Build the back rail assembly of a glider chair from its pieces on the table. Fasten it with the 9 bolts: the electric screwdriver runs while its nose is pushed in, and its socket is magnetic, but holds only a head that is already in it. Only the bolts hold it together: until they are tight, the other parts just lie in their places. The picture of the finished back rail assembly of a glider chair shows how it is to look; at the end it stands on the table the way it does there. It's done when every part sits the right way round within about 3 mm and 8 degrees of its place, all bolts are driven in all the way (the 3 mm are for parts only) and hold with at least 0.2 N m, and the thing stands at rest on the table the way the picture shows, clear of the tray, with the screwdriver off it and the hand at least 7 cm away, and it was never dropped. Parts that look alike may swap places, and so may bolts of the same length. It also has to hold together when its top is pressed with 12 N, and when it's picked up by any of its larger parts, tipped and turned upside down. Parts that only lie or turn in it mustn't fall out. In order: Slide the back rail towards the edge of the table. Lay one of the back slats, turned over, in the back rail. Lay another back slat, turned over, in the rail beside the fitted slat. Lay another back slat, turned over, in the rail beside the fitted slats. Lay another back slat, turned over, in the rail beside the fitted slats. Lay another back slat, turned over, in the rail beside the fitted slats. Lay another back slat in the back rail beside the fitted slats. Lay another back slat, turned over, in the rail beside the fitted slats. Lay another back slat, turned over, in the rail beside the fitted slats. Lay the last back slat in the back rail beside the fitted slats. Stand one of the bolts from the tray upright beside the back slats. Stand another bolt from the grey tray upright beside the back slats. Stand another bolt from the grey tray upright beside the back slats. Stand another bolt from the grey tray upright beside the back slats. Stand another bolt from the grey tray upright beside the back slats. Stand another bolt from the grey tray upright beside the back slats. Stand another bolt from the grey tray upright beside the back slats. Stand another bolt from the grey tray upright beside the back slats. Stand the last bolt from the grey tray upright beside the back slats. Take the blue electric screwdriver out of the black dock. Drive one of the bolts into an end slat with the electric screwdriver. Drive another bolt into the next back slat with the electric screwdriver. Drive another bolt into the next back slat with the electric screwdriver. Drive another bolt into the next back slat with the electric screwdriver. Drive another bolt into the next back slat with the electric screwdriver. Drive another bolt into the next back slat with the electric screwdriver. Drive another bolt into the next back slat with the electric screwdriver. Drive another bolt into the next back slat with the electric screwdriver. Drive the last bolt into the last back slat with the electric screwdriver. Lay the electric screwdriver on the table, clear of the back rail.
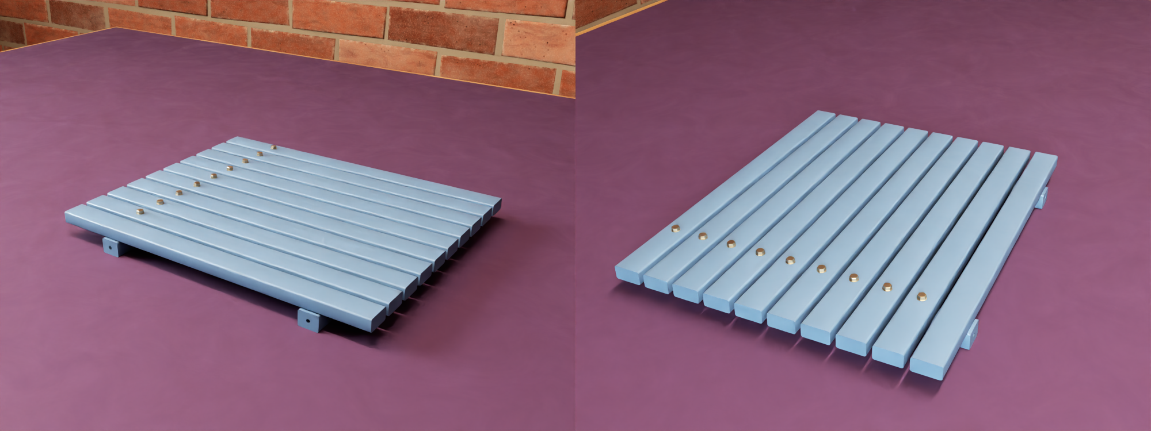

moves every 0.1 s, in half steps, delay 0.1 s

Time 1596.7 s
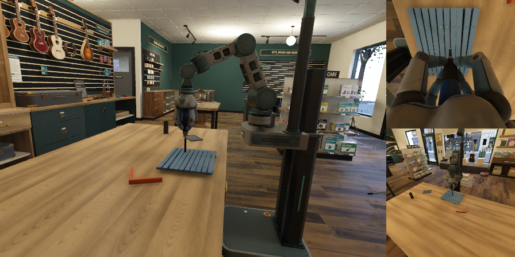C512 R490549490500600501443500582025t500477655i522500656m500521655r478500656e556453502

R472496423t501514493i471501482m504475485r526501485
R479504440t501514493i471501482m504475485r526501485
R487508464t501514493i471501482m504475485r526501485
R495506487t501514493i471501482m504475485r526501485
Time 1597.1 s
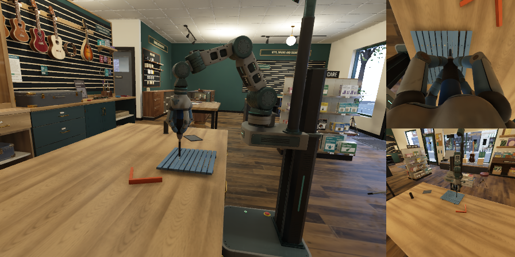C512 R486550479500600501443500582025t500477655i522500656m500521655r478500656e551457497

R500502500t501514493i471501482m504475485r526501485
Rt501514493i471501482m504475485r526501485
Rt501514493i471501482m504475485r526501485
Rt501514493i471501482m504475485r526501485
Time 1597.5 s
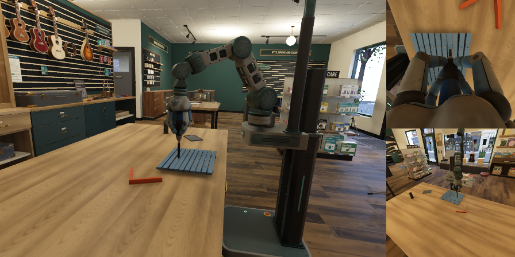C512 R486550479500600500443500582025t500477655i522500656m500521655r478500656e550457497

Rt501514493i471501482m504475485r526501485
Rt501514493i471501482m504475485r526501485
Rt501514493i471501482m504475485r526501485
Rt501514493i471501482m504475485r526501485
Rt501514493i471501482m504475485r526501485
Rt501514493i471501482m504475485r526501485
Rt501514493i471501482m504475485r526501485
Rt501514493i471501482m504475485r526501485
Rt501514493i471501482m504475485r526501485
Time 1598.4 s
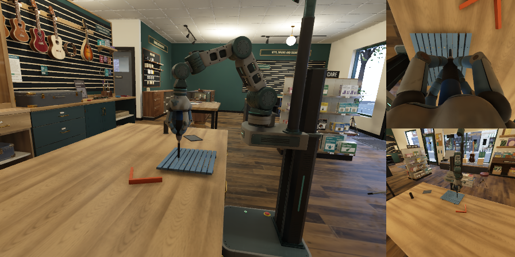C512 R486550479500600500443500582025t500477655i522500656m500521655r478500656e550457497

Rt501514493i471501482m504475485r526501485
Rt501514493i471501482m504475485r526501485
Rt501514493i471501482m504475485r526501485
Rt501514493i471501482m504475485r526501485
Rt501514493i471501482m504475485r526501485
Rt501514493i471501482m504475485r526501485
Rt501514493i471501482m504475485r526501485
Rt501514493i471501482m504475485r526501485
Rt501514493i471501482m504475485r526501485
R500500500t501514493i471501482m504475485r526501485
R500504500t501514493i471501482m504475485r526501485
R502510499t501514493i471501482m504475485r526501485
R502512499t501514493i471501482m504475485r526501485
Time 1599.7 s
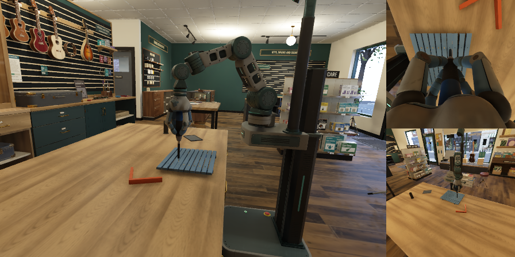C512 R486551479500600500443500582025t500477655i522500656m500521655r478500656e550457497

R502508499t501514493i471501482m504475485r526501485
R500504500t501514493i471501482m504475485r526501485
R500502500t501514493i471501482m504475485r526501485
Rt501514493i471501482m504475485r526501485
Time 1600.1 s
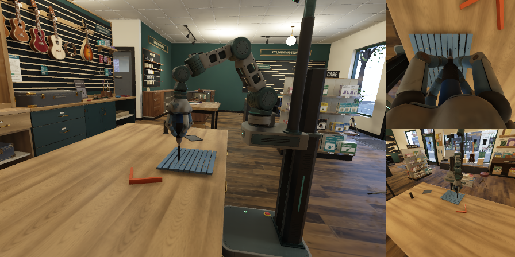C512 R486553479500600500443500582025t500477655i522500656m500521655r478500656e550458497

Rt501514493i471501482m504475485r526501485
Rt501514493i471501482m504475485r526501485
Rt501514493i471501482m504475485r526501485
Rt501514493i471501482m504475485r526501485
Rt501514493i471501482m504475485r526501485
Rt501514493i471501482m504475485r526501485
Rt501514493i471501482m504475485r526501485
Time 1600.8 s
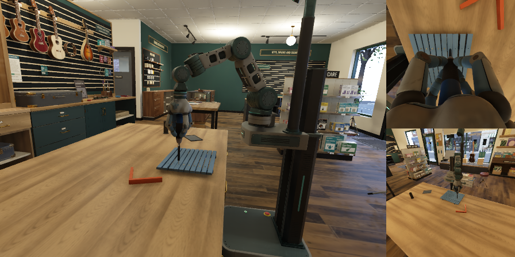C512 R486553479500600500443500582025t500477655i522500656m500521655r478500656e550458497

Rt501514493i471501482m504475485r526501485
Rt501514493i471501482m504475485r526501485
R501502502t501514493i471501482m504475485r526501485
R501506502t501514493i471501482m504475485r526501485
Rt501514493i471501482m504475485r526501485
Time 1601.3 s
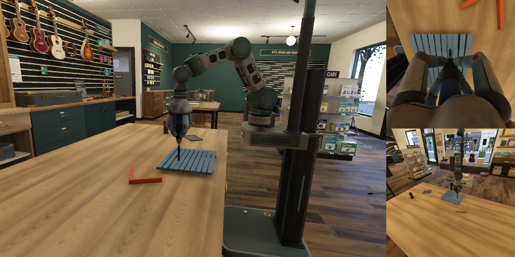C512 R486554479499600500443500582025t500477655i522500656m500521655r478500656e549458497

Rt501514493i471501482m504475485r526501485
Rt501514493i471501482m504475485r526501485
Rt501514493i471501482m504475485r526501485
Rt501514493i471501482m504475485r526501485
Rt501514493i471501482m504475485r526501485
Rt501514493i471501482m504475485r526501485
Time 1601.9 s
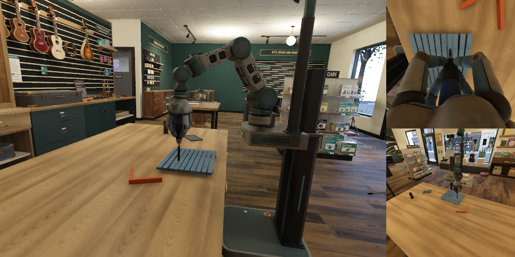C512 R486554479499600500443500582025t500477655i522500656m500521655r478500656e549458497

Rt501514493i471501482m504475485r526501485
Rt501514493i471501482m504475485r526501485
R502502499t501514493i471501482m504475485r526501485
R502498499t501514493i471501482m504475485r526501485
R502496499t501514493i471501482m504475485r526501485e505504496
R502496499t501514493i471501482m504475485r526501485
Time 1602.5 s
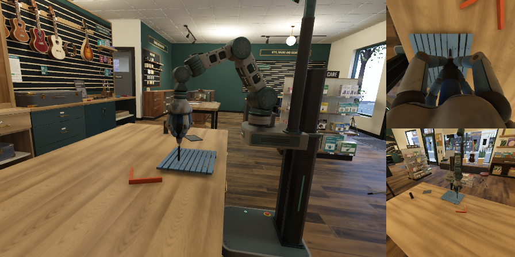C512 R487554479500600500443500582025t500477655i522500656m500521655r478500656e550458496

Rt501514493i471501482m504475485r526501485
R501500502t501514493i471501482m504475485r526501485
R501504502t501514493i471501482m504475485r526501485
Rt501514493i471501482m504475485r526501485
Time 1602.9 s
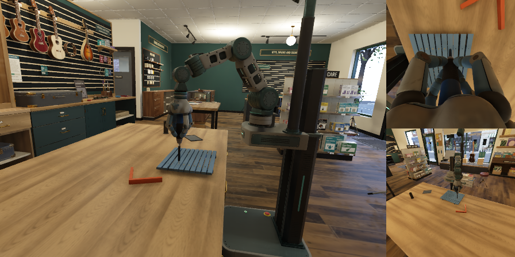C512 R487554479500600500443500582025t500477655i522500656m500521655r478500656e550458496

R502500499t501514493i471501482m504475485r526501485
Rt501514493i471501482m504475485r526501485
Rt501514493i471501482m504475485r526501485
Rt501514493i471501482m504475485r526501485
Rt501514493i471501482m504475485r526501485
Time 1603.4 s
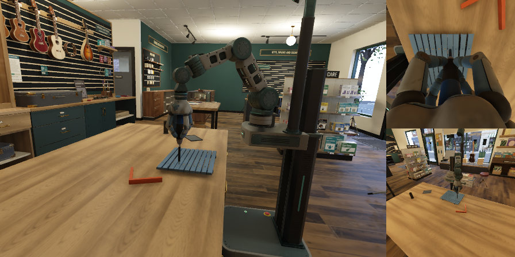C512 R487554479500600500443500582025t500477655i522500656m500521655r478500656e550458496

Rt501514493i471501482m504475485r526501485
Rt501514493i471501482m504475485r526501485
Rt501514493i471501482m504475485r526501485
Rt501514493i471501482m504475485r526501485
R500500500t501514493i471501482m504475485r526501485
R500502500t501514493i471501482m504475485r526501485
R500504500t501514493i471501481m504475485r526501485
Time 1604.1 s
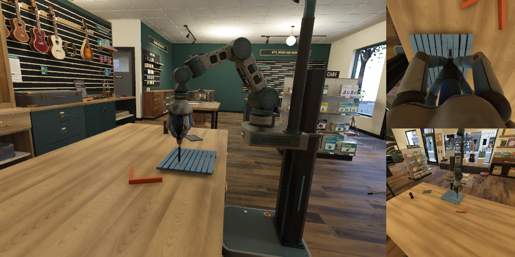C512 R487555479500600500443500582025t500477655i522500656m500521655r478500656e550458496

R498504501t501514493i471501481m504475485r526501485
R498502501t501514493i471501482m504475485r526501485
R499502503t501514493i471501482m504475485r526501485
R501502502t501514493i471501482m504475485r526501485
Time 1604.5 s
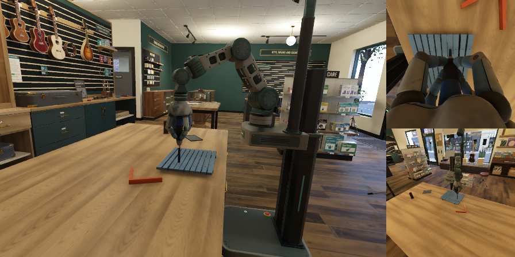C512 R487556479500600500443500582025t500477655i522500656m500521655r478500656e549459496

R501502502t501514493i471501482m504475485r526501485
R502502499t501514493i471501482m504476485r526501485
Rt501514493i471501482m504476485r526501485
R502502499t501514493i471501482m504475485r526501485
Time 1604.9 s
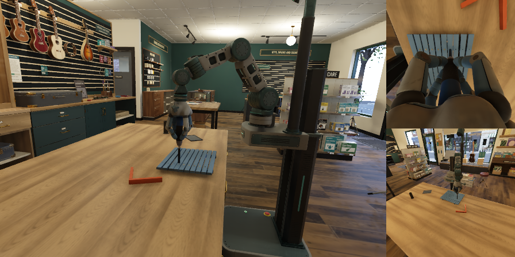C512 R487556479499600500443500582025t500477655i522500656m500521655r478500656e549459496

Rt501514493i472501482m504475485r526501485
R498504501t501514493i472501482m504475485r526501485
R496504502t501514493i471501482m504475485r526501485
Rt501514493i471501482m504476485r526501485
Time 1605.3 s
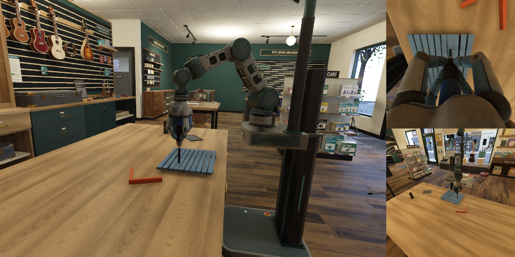C512 R487556479500600500443500582025t500477655i521500656m500521655r478500656e549459496

R498502501500502500500t501514493i471501482m504476485r526501485
Rt501514493i472501482m504476485r526501485
R501504502t501514493i472501482m504476485r526501485
R501506502t501514493i471501482m504476485r526501485
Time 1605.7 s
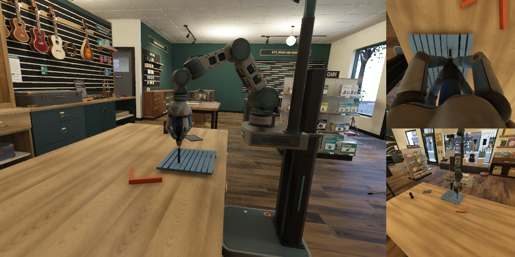C512 R487556479500600500444500583025t500477655i522500656m500521655r478500656e549459496

R500508500t501514493i472501482m504476485r526501485
R500510500t501514493i472501483m504476486r526501485
Rt501514493i472501482m504476485r526501485
Rt501514493i472501482m504476485r526501485
